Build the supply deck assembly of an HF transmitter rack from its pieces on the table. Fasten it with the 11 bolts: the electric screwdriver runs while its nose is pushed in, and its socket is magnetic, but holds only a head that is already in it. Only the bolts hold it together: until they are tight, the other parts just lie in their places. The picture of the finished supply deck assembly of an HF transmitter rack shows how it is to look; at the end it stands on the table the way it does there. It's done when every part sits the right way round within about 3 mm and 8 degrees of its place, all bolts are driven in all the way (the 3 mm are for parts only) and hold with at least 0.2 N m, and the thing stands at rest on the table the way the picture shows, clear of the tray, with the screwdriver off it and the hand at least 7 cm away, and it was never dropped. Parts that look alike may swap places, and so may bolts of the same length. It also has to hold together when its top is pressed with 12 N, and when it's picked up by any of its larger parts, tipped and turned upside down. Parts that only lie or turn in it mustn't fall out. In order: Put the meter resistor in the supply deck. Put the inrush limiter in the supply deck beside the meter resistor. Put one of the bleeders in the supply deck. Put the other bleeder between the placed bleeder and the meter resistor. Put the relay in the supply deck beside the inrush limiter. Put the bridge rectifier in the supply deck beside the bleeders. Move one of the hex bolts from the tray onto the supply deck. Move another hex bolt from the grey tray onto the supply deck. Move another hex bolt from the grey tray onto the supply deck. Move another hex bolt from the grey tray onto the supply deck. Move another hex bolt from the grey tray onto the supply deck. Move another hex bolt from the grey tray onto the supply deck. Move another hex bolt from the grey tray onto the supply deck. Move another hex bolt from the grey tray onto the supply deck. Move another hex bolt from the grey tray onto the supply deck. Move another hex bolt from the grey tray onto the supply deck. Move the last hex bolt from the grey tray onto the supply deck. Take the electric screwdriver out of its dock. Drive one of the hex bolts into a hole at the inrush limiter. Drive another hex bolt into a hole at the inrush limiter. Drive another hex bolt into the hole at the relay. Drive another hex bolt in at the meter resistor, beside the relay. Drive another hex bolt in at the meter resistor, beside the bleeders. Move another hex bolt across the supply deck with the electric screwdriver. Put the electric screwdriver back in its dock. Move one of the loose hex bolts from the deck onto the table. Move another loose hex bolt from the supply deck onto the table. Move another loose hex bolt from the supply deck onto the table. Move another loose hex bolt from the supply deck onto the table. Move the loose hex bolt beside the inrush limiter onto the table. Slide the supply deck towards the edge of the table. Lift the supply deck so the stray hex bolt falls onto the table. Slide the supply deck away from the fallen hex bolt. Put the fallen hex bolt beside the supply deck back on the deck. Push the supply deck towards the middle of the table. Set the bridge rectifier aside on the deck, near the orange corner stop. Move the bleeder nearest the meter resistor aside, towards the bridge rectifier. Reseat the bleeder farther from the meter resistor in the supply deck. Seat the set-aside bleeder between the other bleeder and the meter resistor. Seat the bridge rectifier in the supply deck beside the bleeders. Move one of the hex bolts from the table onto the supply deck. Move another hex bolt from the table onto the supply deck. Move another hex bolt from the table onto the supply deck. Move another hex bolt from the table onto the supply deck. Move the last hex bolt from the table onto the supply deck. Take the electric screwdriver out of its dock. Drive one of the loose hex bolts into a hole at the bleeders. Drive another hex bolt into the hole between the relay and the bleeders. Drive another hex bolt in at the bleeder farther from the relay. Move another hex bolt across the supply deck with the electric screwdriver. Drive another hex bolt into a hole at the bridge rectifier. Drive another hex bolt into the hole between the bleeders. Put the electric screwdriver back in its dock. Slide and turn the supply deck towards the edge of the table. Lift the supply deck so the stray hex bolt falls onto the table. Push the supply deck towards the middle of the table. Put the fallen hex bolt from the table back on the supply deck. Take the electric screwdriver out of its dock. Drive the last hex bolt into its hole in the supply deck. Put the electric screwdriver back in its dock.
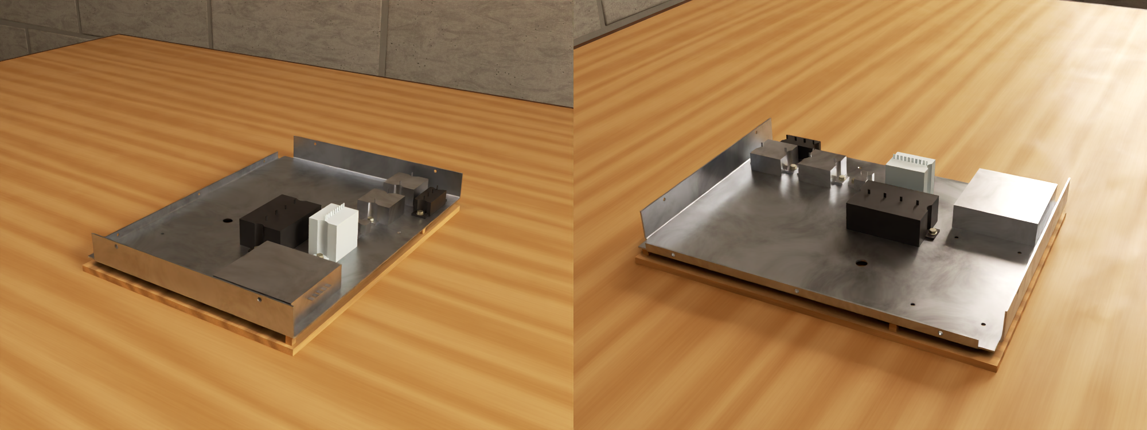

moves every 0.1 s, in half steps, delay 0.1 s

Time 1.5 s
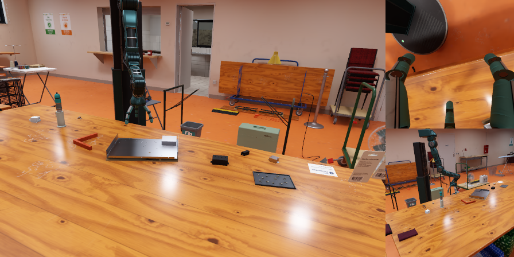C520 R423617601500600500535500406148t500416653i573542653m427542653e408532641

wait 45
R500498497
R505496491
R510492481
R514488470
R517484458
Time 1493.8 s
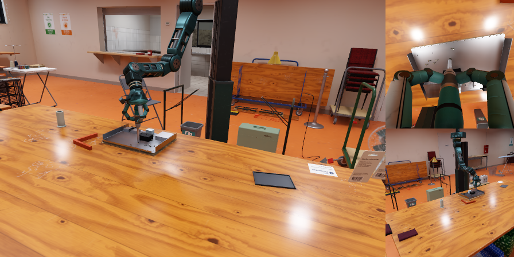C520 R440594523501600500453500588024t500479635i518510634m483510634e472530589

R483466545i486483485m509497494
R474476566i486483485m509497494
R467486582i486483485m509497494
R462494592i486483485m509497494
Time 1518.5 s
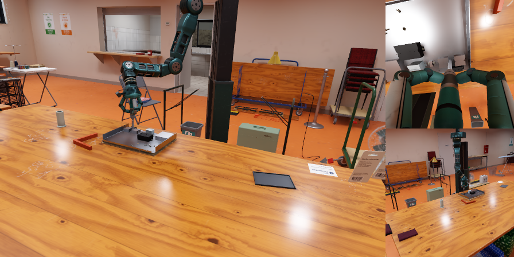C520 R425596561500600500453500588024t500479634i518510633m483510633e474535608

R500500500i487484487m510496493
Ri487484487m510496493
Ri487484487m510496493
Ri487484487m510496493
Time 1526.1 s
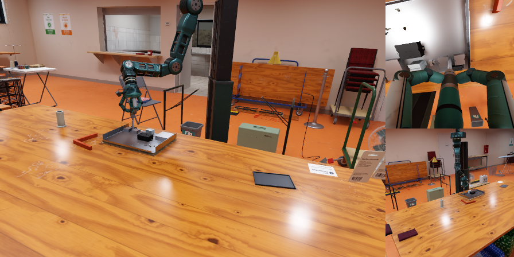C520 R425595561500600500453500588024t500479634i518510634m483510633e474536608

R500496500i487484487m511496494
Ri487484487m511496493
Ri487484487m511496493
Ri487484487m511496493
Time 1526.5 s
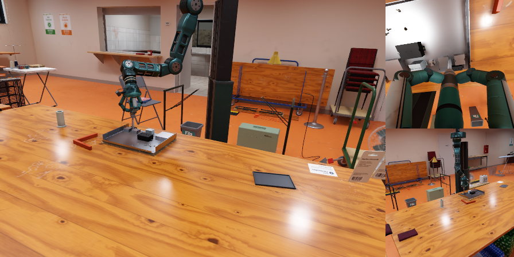C520 R425595560500600500453500588024t500479635i518510634m483510633e474535608

Ri487484487m511496493
Ri487484487m511496493
Ri487484487m511496493
Ri487484487m511496493
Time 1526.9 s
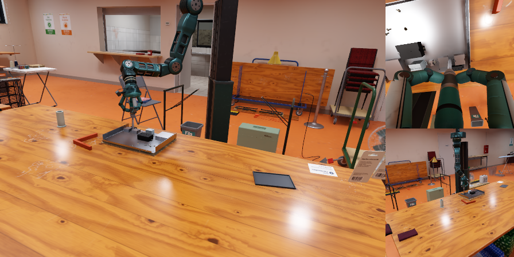C520 R425595561500600500453500588024t500479635i518510634m483510633e474535608

Ri487484487m511496493
Ri487484487m511496493
Ri487484487m511496493
Ri487484487m511496493
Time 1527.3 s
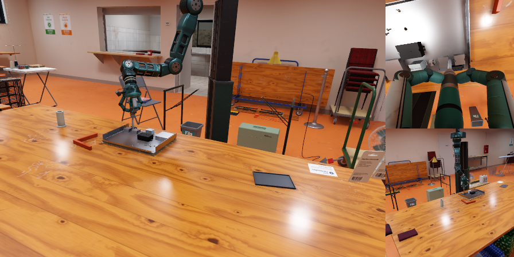C520 R425595561500600500453500588024t500479635i518510634m483510633e474535608

Ri487484487m511496493
Ri487484487m511496493
Ri487484487m511496493
Ri487484487m511496493
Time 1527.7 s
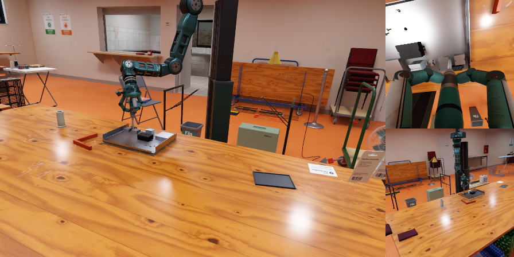C520 R425595561500600500453500588024t500479635i518510634m483510633e474535608

Ri487484487m511496493
Ri487484487m511496493
Ri487484487m511496493
Ri487484487m511495493
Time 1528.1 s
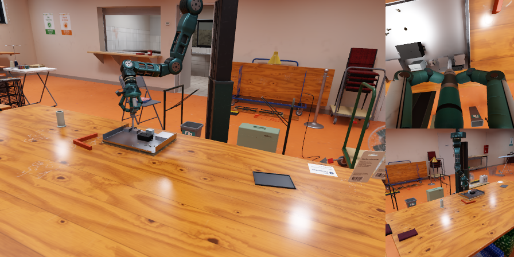C520 R425595561500600500453500588024t500479635i518510634m483510633e474535608

Ri487484487m511495493
Ri487484487m511495493
Ri487484487m511495493
Ri487484487m511495493
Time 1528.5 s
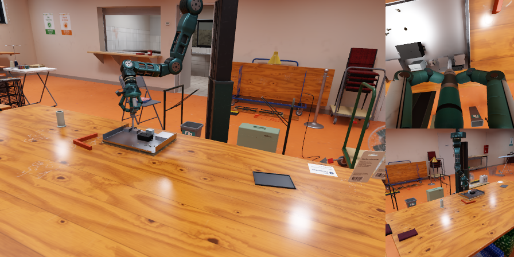C520 R425595561500600500453500588024t500479635i518510634m483510633e474535608

Ri487484487m511495493
Ri487484487m511495493
Ri487484487m511495493
Ri487484487m511495493
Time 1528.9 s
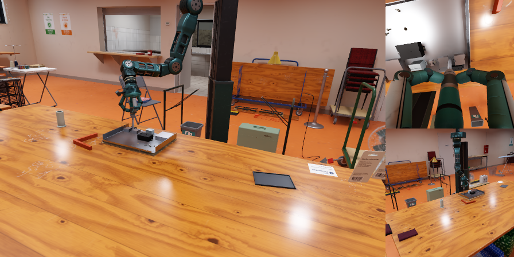C520 R425595561500600500453500588024t500479635i518510634m483510633e474535608

Ri487484487m511495493
Ri487484487m511495493
Ri487484487m511495493
Ri487484487m511495493
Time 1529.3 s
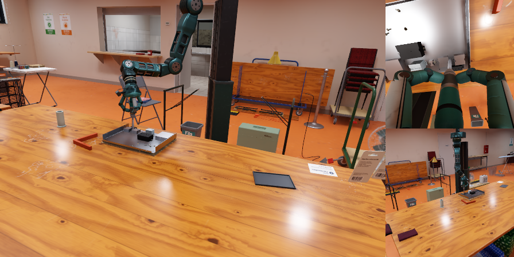C520 R425595561500600500453500588024t500479635i518510634m483510633e474535608

Ri487484487m511495493
Ri487484487m511495493
Ri487484487m511495493
Ri487484487m511495493
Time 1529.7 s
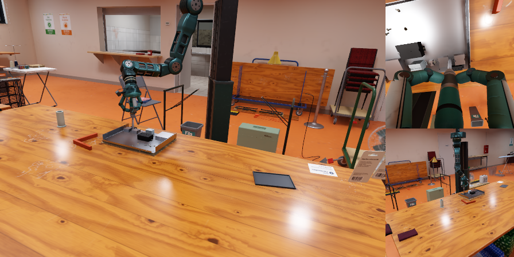C520 R425595561500600500453500588024t500479635i518510634m483510633e474535608

Ri487484487m511495493
Ri487484487m511495493
Ri487484487m511495493
Ri487484487m511495493
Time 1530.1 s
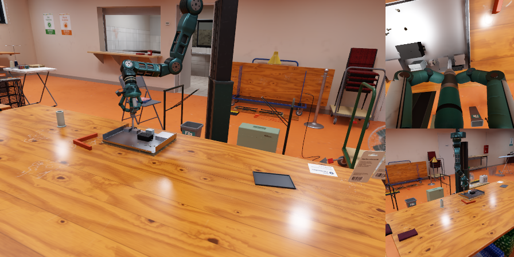C520 R425595561500600500453500588024t500479635i518510634m483510633e474535608

Ri487484487m511495493
Ri487484487m511495493
Ri487484487m511495493
Ri487484487m511495493
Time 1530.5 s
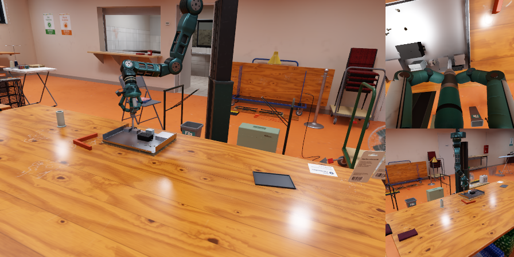C520 R425595561500600500453500588024t500479635i518510634m483510633e474535608

Ri487484487m511495493
Ri487484487m511495493
Ri487484487m511495493
R500498500502500499500i487484487m511495493
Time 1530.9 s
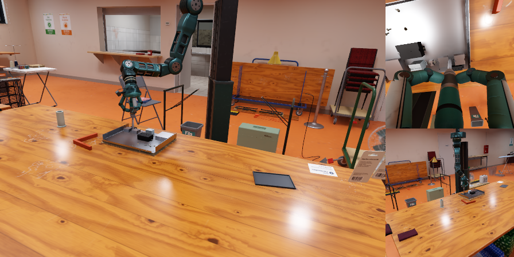C520 R425595561500600500453500588024t500479635i518510634m483510633e474535608

Ri487484487m511495493
R499498498502500499500i487484488m511495493
R500500500i487484488m511495493
R500502500i487484487m511495493
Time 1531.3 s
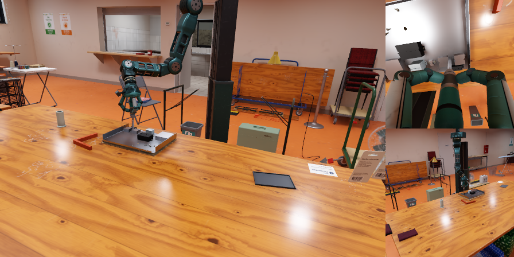C520 R425595560501600501453500588024t500479635i518510634m483510633e473535607

R501502502i487484487m511495493
Ri487484487m511495493
Ri487484487m511495493
Ri487484487m511495493
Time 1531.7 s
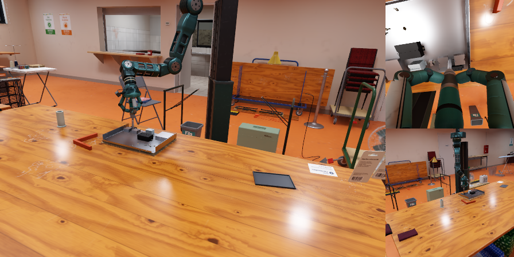C520 R425595560501600501453500588024t500479635i518510634m483510633e473535607

Ri487484487m511495493
Ri487484487m511495493
Ri487484487m511495493
Ri487484487m511495493
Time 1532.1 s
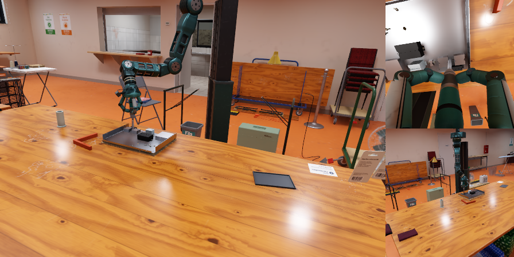C520 R425595560501600501453500588024t500479635i518510634m483510633e473535607

Ri487484487m511495493
Ri487484488m511495493
Ri487484488m511495493
Ri487484488m511495493
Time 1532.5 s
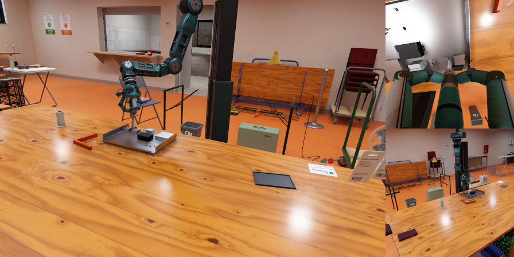C520 R425595560501600501453500588024t500479635i518510634m483510633e473535607

Ri487484488m511495493
Ri487484488m511495493
Ri487484488m511495493
Ri487484488m511495493
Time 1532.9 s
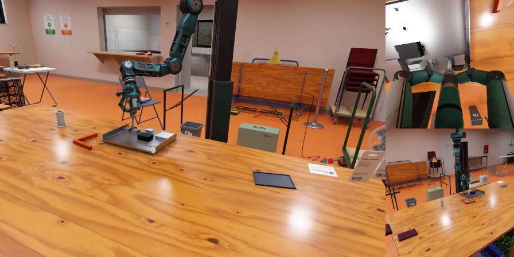C520 R425595560501600501453500588024t500479635i518510634m483510633e473535607

Ri487484488m511495493
Ri487484488m511495493
Ri487484488m511495493
Ri487484488m511495493
